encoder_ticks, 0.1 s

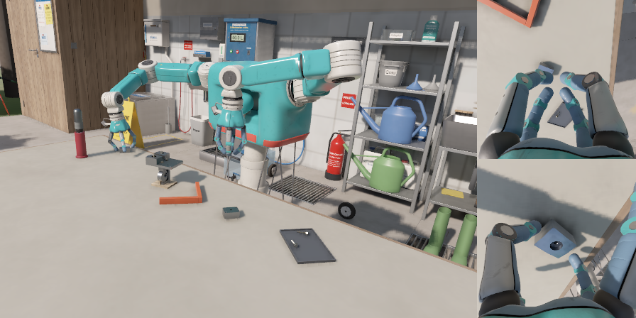R joints 61 78 -76 97 97 -74 -128, 417 -416 24, -16 7 -98, -91 38 18, 55, tips 0 -34 123, 96 0 108, 0 34 124, -96 0 109. L joints 99 76 -91 122 -77 77 -77, 394 269 180, 0 -1 -100, -76 -65 0, 17, tips 0 15 123, 15 0 123, 0 -15 123, -15 0 123. Torso joints 381. Base. Camera 1041 986 470, -66 -69 -31, -73 68 6
2747,2936,1181,3150,3147,1204,592,55,0,-34,123,96,0,108,0,34,124,-96,0,109,3175,2915,1016,3432,1174,2921,1172,17,0,15,123,15,0,123,0,-15,123,-15,0,123,381,0,0,2048

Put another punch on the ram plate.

2740,2931,1179,3146,3142,1211,591,55,0,-34,123,96,0,108,0,34,124,-96,0,109,3175,2915,1015,3433,1173,2920,1173,17,0,15,123,15,0,123,0,-15,123,-15,0,123,381,0,0,2048
